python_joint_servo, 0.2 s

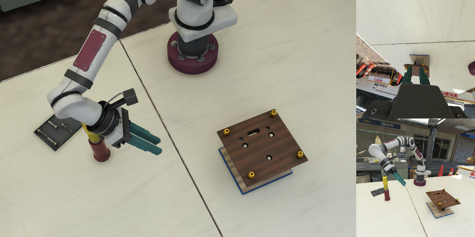R joints 56 46 65 -1 111 5, 358 -283 217, 30 58 -76, -94 29 -16, 18. Camera 719 -395 1005, -45 21 -87, 43 90 0
arm.servo_j([0.981, 0.809, 1.135, -0.014, 1.929, 0.091])
arm.gripper.move(0.018)

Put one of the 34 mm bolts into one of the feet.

arm.servo_j([1.055, 0.834, 1.076, -0.007, 1.833, 0.161])
